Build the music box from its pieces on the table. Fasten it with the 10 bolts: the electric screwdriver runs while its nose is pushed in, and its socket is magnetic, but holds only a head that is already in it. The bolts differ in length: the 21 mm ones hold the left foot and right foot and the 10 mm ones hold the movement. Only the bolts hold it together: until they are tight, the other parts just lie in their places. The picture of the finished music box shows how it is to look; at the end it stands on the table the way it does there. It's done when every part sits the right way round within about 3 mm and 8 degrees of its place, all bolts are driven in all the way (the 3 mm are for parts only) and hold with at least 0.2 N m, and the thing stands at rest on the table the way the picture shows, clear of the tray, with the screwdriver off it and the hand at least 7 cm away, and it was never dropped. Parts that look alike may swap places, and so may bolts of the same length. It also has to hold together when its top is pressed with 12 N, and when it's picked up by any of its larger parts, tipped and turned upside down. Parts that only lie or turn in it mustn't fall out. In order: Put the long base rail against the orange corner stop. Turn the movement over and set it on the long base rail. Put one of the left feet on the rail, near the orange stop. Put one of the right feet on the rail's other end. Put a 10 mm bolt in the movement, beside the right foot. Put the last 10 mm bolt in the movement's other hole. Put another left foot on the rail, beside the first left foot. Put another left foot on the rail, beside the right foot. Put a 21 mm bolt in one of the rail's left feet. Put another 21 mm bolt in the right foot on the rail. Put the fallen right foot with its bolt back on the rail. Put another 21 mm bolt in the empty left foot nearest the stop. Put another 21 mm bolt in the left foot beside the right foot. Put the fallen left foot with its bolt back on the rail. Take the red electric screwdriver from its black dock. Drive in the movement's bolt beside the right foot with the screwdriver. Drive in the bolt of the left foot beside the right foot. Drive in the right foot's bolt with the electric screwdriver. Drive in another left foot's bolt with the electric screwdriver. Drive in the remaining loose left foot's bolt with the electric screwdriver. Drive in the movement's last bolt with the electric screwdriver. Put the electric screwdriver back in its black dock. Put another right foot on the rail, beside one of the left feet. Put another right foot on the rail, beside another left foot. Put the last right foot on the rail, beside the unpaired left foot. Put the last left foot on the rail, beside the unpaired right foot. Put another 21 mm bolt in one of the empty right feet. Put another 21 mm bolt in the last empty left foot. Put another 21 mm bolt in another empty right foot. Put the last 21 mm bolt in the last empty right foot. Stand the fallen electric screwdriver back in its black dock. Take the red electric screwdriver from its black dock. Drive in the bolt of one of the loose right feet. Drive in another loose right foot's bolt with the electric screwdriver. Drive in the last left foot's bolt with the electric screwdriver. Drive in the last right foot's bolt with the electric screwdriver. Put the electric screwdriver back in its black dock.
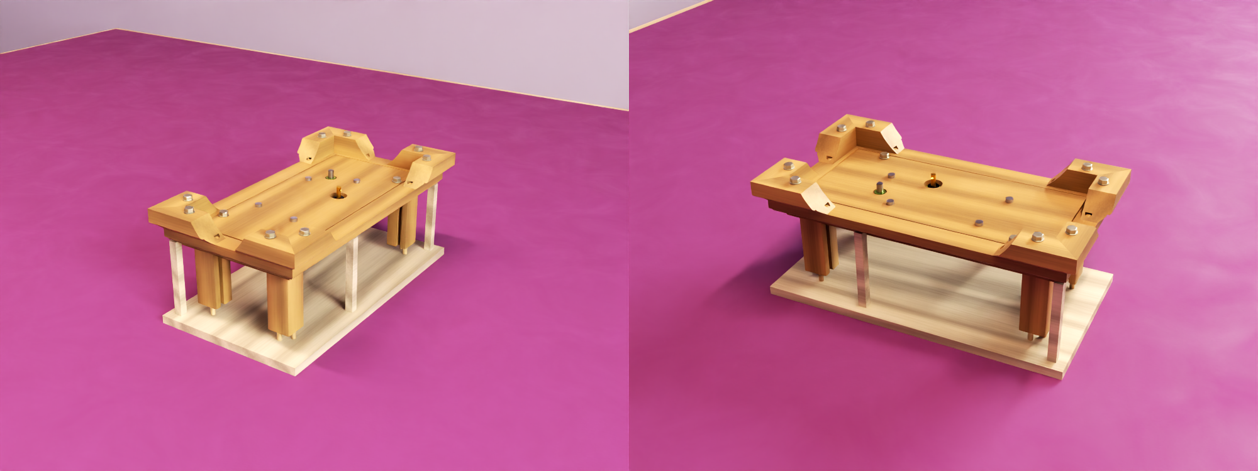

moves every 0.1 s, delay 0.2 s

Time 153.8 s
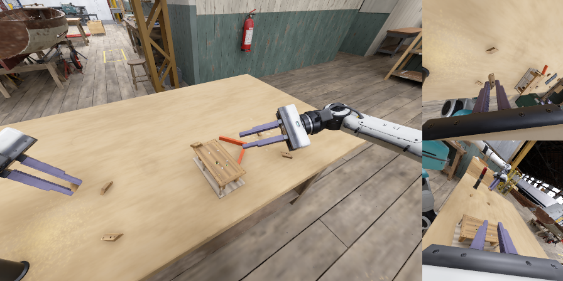C543 R525581339403525495483455588028e620553276 L417589305561579501539468586016e364538231

R492497511488501513500 L545489524496494492500
R492498512488501514500 L545489524495494492500e507501529
R493497512488501514500e483519510 L544488524495494491500
R493497512488500513500 L543489524495494491500e510501530
R492497512488499513500e479520511 L543489524495495491500
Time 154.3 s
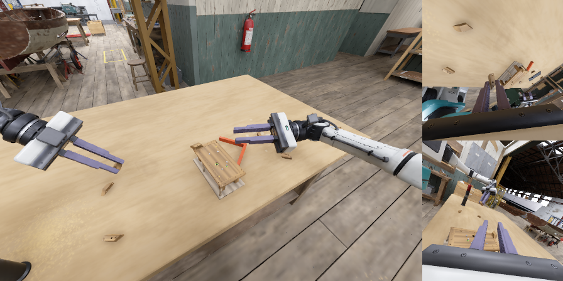C543 R519579347400498493494473596028e611562284 L441583319573569503523471593016e368540248

R493495512489499514500 L543488524495495492500e514498531
R493499511489498513500e475519510 L544490524494495492500
R491495509491498511500 L544487525495495491500e517500530
R487498507492498509500 L544489524494495491500
R485493505495499506500 L543487524494495492500
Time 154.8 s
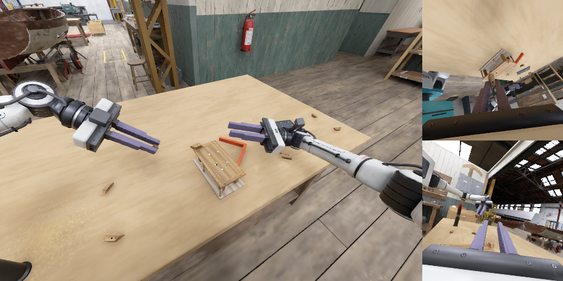C543 R515579353404473493495493600028e598571290 L465578332582557503511479597016e376541265

R485495502497500503500 L543489524494495492500
R488494500499500501500 L543488524494496491500
R492497500 L543488523494496491500
R496499500 L540489522494496492500
L535490520495497493500
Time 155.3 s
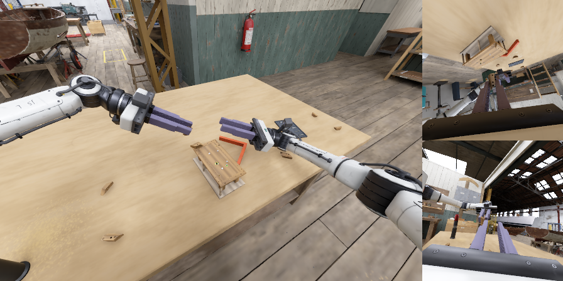C543 R509576353406465495495500600028e593573289 L490571344590543502502491600016e389543281

L526493514497498495500
L516495509498498497500
L507497504
hold
L500500500
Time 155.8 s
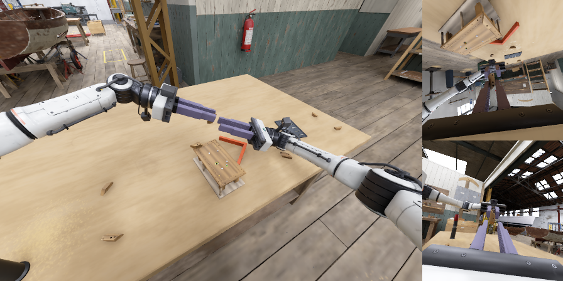C543 R509576353406465495495500600028e593573289 L505567352594535503497498600016e399545288

hold
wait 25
R499499500
R497498500
R494497500501500499500
R492497500
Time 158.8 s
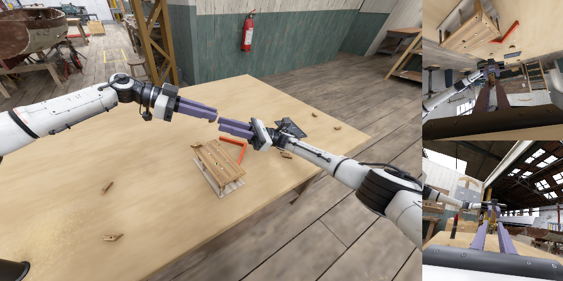C543 R508576353406465495495500600028e593573289 L505567352594535503497498600016e399545288

R490496500
R489496499
R490496499
R492497500
R495498500
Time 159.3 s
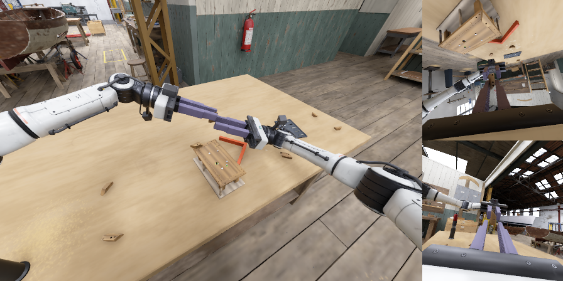C543 R503574352406466495495499600028e592572289 L505567352594535503497498600016e399545288

R497499499
hold
hold
R500500501500500499482
hold
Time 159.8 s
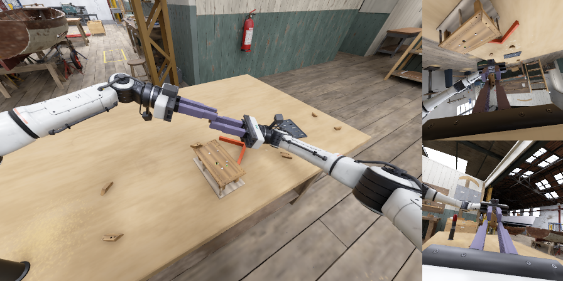C543 R501573352406466495495499600028e592572290 L505567352594535503497498600016e399545288

R500500500
hold
hold
hold
hold
L500500500
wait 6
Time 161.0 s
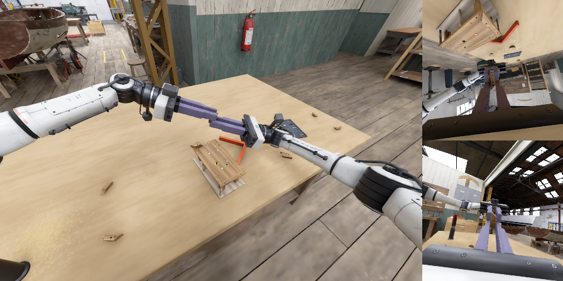C543 R501573352406467495495499600016e592572290 L505567352594535503497498600016e399545288

hold
hold
L500500500500500499515
L500500500500500499513
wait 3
L498500500
L496499500
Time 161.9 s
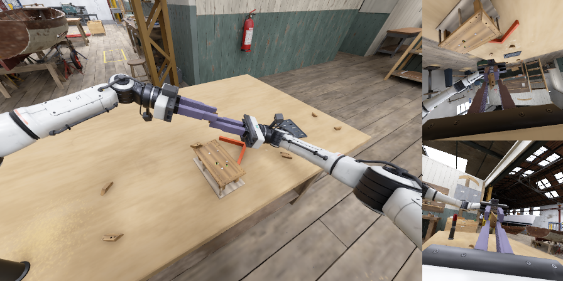C543 R501573352406467495495499600016e592572290 L505567352594534504497498600029e399545288

L490496499
L484494499
L477494497500500502500
L473495493501501503500
R500501499501501499500 L470499486502503506500
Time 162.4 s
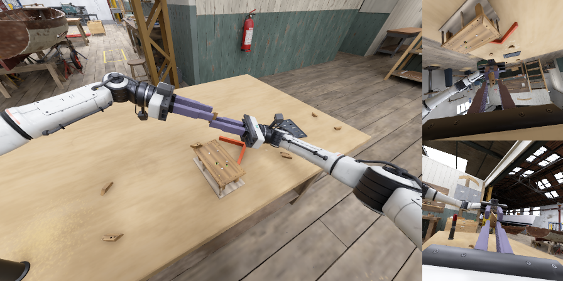C543 R501573352406467495495499600016e592572290 L499565352594534504497498600029e395544285

R500502497502501496500 L469505479502505510500
R501504494503500492500 L471510473503507513500
R501507492503500488500 L472512469503508514500
R501509489504501484500 L473514468503508515500
R501509488505501483500 L473514468504509515500
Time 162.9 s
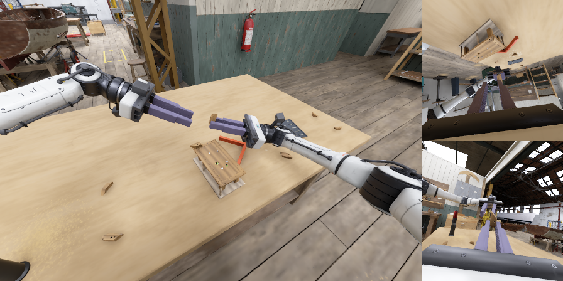C543 R501574351403475495496496600016e597569288 L483567341587549498505494600029e385538277

R503509488506500482500 L473514467503510515500
R503510488505499482500 L472514468502509515500
R504510489505499482500e516472498 L472514468502509515500
R504510488505499483500 L472514468502510514500e491490486
R504509488505499483500 L472514469502511514500
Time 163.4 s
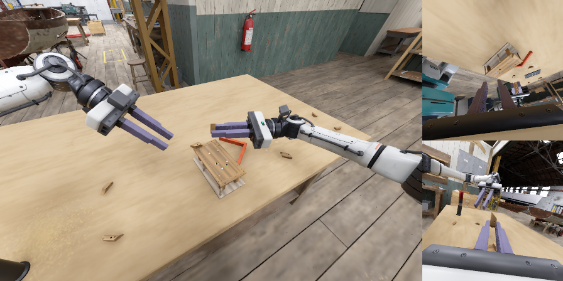C543 R502579344400508495494488599016e609556286 L468575324569572490523492597029e378533268

R504509488505499482500 L471513469502511514500
R505509488505498482500 L473513470501510514500
R505509488505498482500 L475511472500509513500
R505509489505498482500 L481509479500507510500
R505509489505498482500 L487506486500505506500
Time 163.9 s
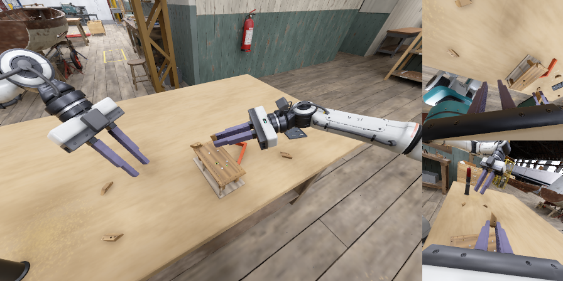C543 R505584338409540495487482597016e614541284 L453582307545587482543496590029e373530261

R506509488504497483500 L493503492500503503500
R506509488504497483500e493470503
R506509488504497482500
R506508488504496482500
R507508488503496482500
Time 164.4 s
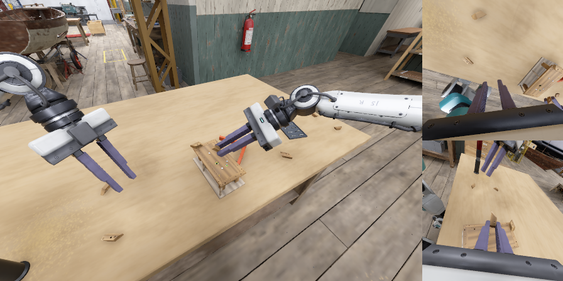C543 R508588331427568496476479595016e611526285 L448584301537591480549500587029e373530259

R507508488503497482500
R507507488503496482500
R507507488503496482500
R507507489503496482500
R508507488502496482500e473475505
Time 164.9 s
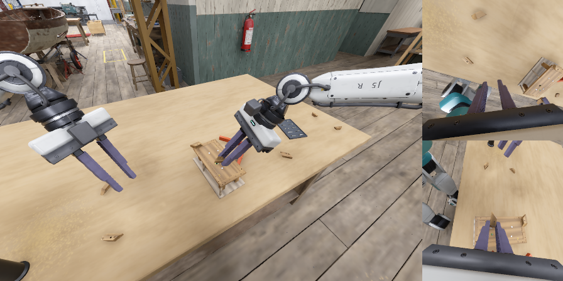C543 R511592325454589497463484591016e602512288 L448584301537591480548500587029e373529259

R508506488502496483500
R507506489502496483500
R507506490501496483500
R507507491501496485500
R505509493501497490500
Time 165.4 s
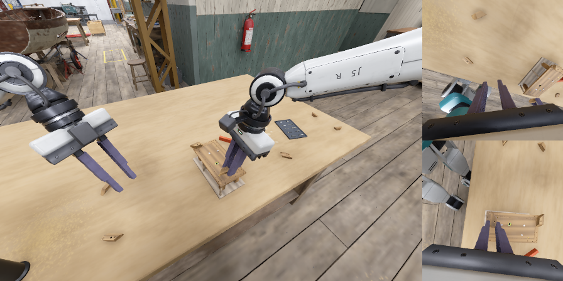C543 R515596319486599499453494588016e586501291 L448584301537591480548500587029e373530259

R503511495500498494500
R501511498500499497500
R500508500
R499504500
hold
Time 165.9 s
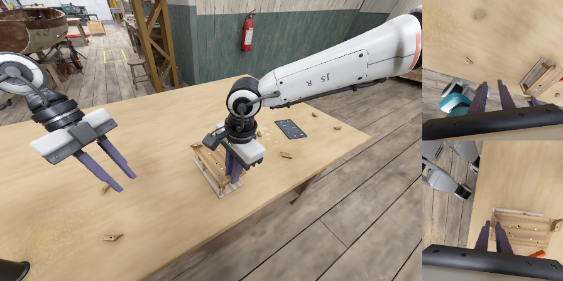C543 R517601316500600500449500586016e579500293 L448584301537591480548500587029e373530259

hold
R500500500
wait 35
R499500499
R498501499
R497502499
R497501500e495498500
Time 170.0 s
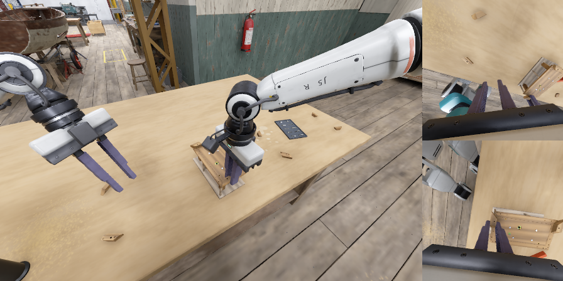C543 R517602316500600500449500586016e579501293 L448584301537591480548500587029e373530259

R498501500
R499501501
R500502500
R500502500
R500501499
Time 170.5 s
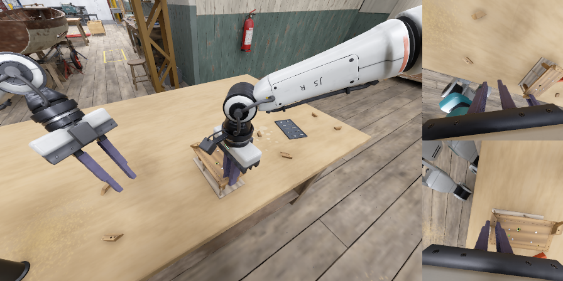C543 R516603316500600500449500586016e578500293 L448584301537591480548500587029e373530259

R500501499
R501501500
R501501501
R499500501
R499500500
